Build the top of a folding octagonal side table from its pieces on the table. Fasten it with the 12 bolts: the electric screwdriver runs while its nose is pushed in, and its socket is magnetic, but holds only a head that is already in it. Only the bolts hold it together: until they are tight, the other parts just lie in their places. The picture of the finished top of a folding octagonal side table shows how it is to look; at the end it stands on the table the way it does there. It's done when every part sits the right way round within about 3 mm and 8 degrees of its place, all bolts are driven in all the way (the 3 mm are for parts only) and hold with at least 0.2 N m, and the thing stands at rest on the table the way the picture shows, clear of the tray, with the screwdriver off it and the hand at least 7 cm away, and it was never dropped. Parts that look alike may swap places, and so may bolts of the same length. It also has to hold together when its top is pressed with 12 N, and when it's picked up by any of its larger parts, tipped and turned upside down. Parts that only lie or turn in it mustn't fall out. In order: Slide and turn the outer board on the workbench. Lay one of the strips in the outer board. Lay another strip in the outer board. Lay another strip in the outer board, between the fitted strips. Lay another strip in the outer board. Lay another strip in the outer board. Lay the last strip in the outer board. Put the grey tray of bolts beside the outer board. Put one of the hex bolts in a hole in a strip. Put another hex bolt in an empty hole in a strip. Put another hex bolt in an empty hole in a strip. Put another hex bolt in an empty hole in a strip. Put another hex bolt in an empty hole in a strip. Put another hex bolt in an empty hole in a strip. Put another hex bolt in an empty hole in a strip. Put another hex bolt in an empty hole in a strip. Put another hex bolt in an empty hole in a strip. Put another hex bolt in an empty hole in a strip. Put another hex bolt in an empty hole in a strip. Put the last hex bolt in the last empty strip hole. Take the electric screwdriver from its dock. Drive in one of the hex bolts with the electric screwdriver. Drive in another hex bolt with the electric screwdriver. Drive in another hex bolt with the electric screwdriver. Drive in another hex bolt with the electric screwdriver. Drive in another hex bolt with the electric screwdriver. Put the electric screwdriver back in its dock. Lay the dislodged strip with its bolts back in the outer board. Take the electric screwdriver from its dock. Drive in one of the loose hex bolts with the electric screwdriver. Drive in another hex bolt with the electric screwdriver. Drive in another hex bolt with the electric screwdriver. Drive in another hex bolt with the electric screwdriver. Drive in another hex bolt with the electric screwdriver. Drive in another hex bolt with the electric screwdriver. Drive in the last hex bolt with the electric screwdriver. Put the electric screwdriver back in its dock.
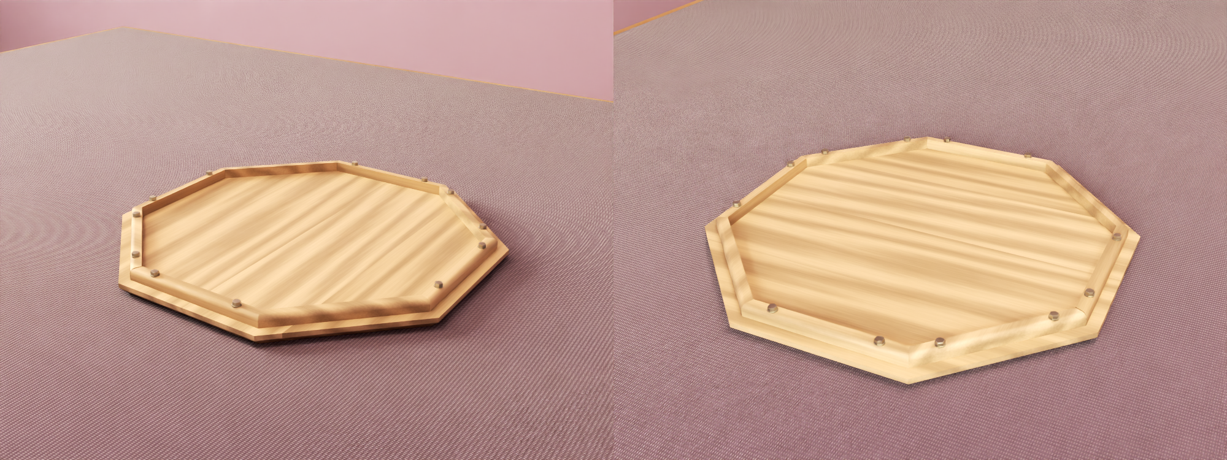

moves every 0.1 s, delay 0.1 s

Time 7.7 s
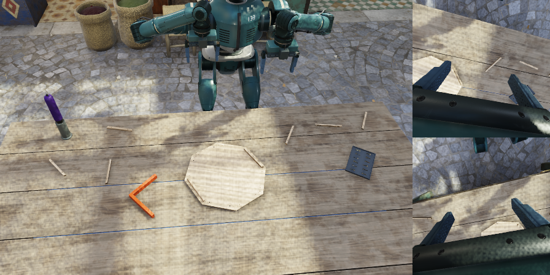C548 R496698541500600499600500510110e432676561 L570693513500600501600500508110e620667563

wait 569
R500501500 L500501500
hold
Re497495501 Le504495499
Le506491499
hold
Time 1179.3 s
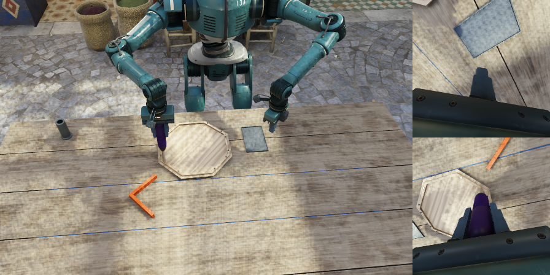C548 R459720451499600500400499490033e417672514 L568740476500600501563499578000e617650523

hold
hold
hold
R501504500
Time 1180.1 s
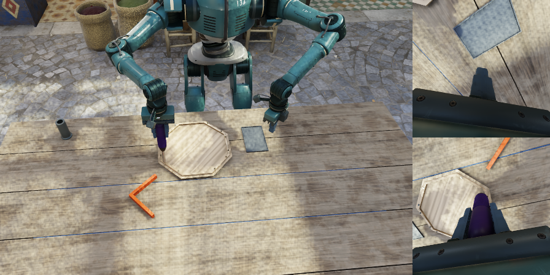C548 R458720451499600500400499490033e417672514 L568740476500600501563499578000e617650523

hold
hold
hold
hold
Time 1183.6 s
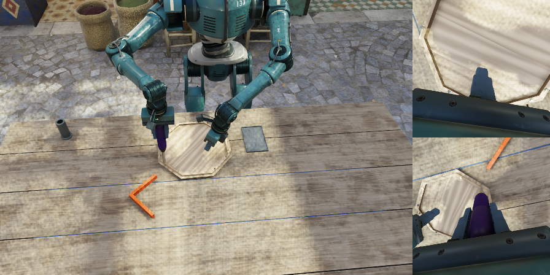C548 R458722451500600500400500490033e417673514 L498756464464593500541516590000e568678513

R500506500 L488514498
L497512499
L500508499
L501506499
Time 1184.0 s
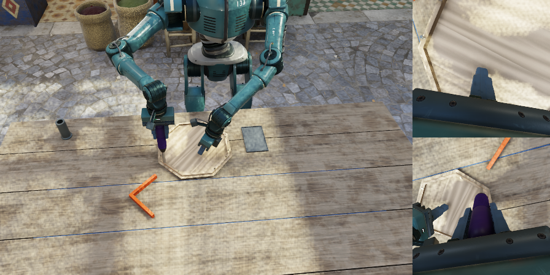C548 R458722451500600500400500490033e418673514 L495761463463593499539516591000e564682515

R500505500 L500505500
R500506500 L500504500
L500504499
hold
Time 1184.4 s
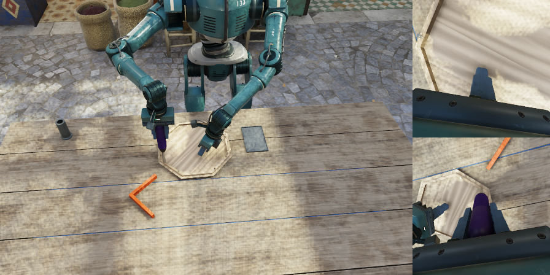C548 R458722451500600500401500490033e418673514 L495762463462593499539517591000e563682515

R500506500 L501504499
hold
hold
L501504499500500500500
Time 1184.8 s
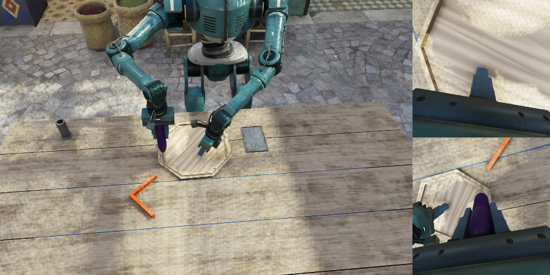C548 R458722451500600500400500490033e418673514 L495762463462593499539517591000e563682515

hold
hold
hold
hold
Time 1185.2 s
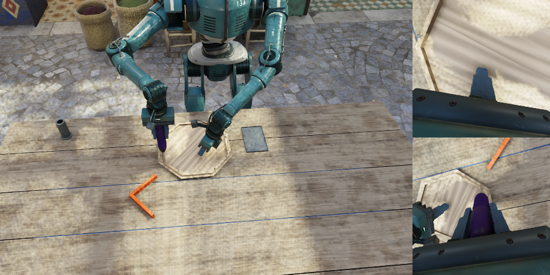C548 R458722451500600500400500490033e417673514 L495762463462593499539517591000e563683515

hold
hold
hold
hold
hold
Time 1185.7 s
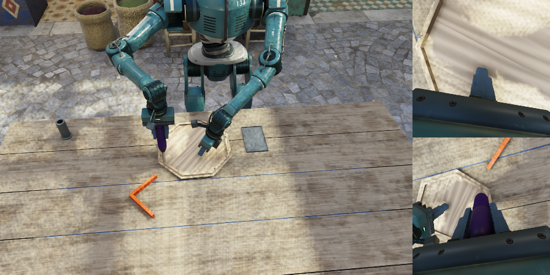C548 R458722451500600500400500490033e417673514 L495762463462593499539517591000e563683515

hold
hold
hold
hold
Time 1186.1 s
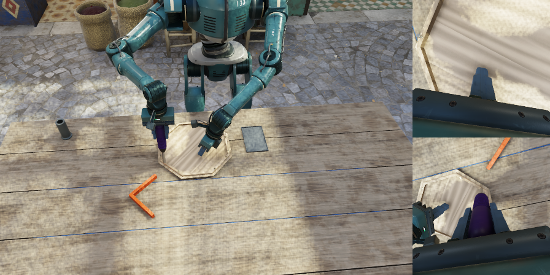C548 R458722451500600500400500490033e417673514 L495762463462593499539517591000e563683515

hold
hold
hold
hold
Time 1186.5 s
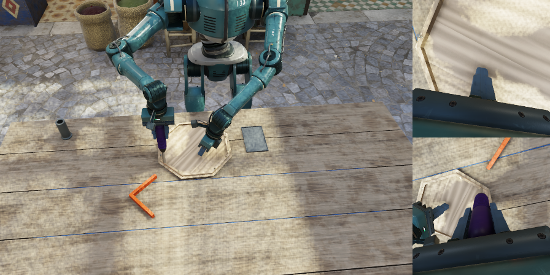C548 R458722451500600500400500490033e417673514 L495762463462593499539517590000e563683515

hold
hold
hold
hold
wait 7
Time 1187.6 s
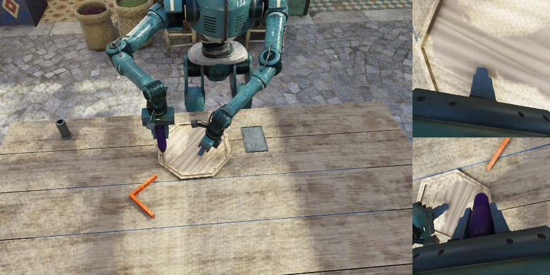C548 R458722451500600500400500490033e417673514 L495762463462593499539517590000e563683515

hold
hold
hold
hold
hold
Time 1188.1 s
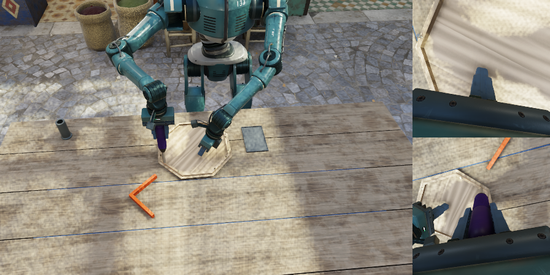C548 R458722451500600500400500490033e417673514 L495762463462593499539517590000e563683515

hold
hold
hold
hold
hold
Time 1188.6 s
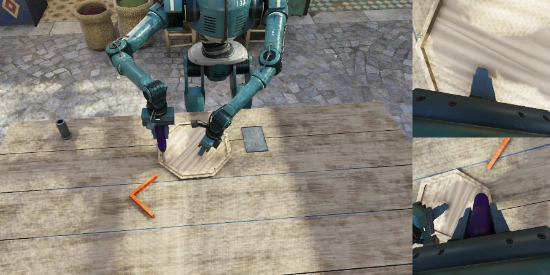C548 R458722451500600500400500490033e417673514 L495762463462593499539517590000e563683515

hold
hold
hold
hold
